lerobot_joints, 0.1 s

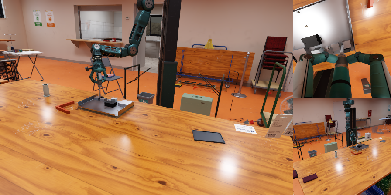R joints -21 13 86 40 -94 100, 405 199 136, -2 -1 -100, 27 -96 1, 24, tips 0 -21 135, 17 10 134, -18 10 134. Torso joints 815. Base. Camera 231 1474 494, -12 -93 -34, -99 11 5
{"j1.pos": -20.9, "j2.pos": 12.6, "j3.pos": 85.7, "j4.pos": 39.8, "j5.pos": -93.8, "j6.pos": 100.0, "grip.pos": 17, "thumb_x.pos": 0.0, "thumb_y.pos": -21.2, "thumb_z.pos": 134.7, "index_x.pos": 17.3, "index_y.pos": 10.0, "index_z.pos": 134.0, "middle_x.pos": -17.8, "middle_y.pos": 10.3, "middle_z.pos": 133.5, "t1.pos": 815.5, "forward.pos": 0.0, "left.pos": 0.0, "turn_left.pos": 0.0}

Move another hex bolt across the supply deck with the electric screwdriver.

{"j1.pos": -21.1, "j2.pos": 12.5, "j3.pos": 84.8, "j4.pos": 39.7, "j5.pos": -93.0, "j6.pos": 99.5, "grip.pos": 6, "thumb_x.pos": 0.0, "thumb_y.pos": -9.2, "thumb_z.pos": 126.8, "index_x.pos": 6.9, "index_y.pos": 14.7, "index_z.pos": 131.2, "middle_x.pos": -1.8, "middle_y.pos": -7.7, "middle_z.pos": 114.5, "t1.pos": 815.6, "forward.pos": 0.2, "left.pos": 0.0, "turn_left.pos": 0.0}
